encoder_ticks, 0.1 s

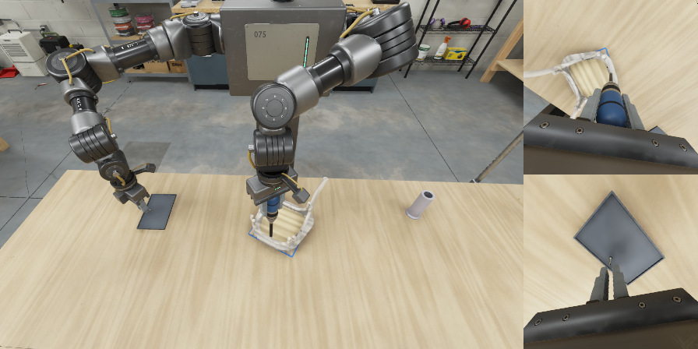R joints 83 60 -108 96 -67 -6 156, 462 -463 42, 0 0 -100, 51 86 0, 9. L joints 107 -8 -117 72 -66 25 23, 558 -17 202, -1 0 -100, 52 -85 0, 35. Torso joints 731. Base. Camera 910 -15 713, -67 -5 -74, -5 100 -2
2996,2736,821,3144,1289,1985,3818,9,3266,1956,716,2867,1292,2337,2309,35,731,0,0,2048

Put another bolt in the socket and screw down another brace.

2996,2737,821,3144,1289,1984,3818,9,3264,1956,717,2869,1292,2334,2311,0,731,0,0,2048
